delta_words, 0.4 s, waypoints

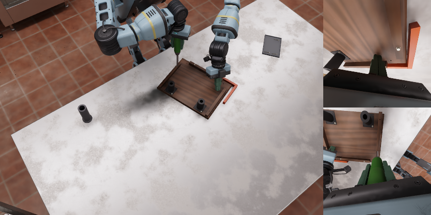R 84 1012 899, 6 100 -2, -95 6 31, 33. L 294 1169 760, 9 88 -47, 93 9 35, 0. Base. Camera 1961, 1 88 48, 100 -1 0

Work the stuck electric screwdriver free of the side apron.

R right 5 down 1 near 4 tipnear 1 tipright 2 open 21 L right 2 down 21 near 1 tipaway 1 open 5 B500500500
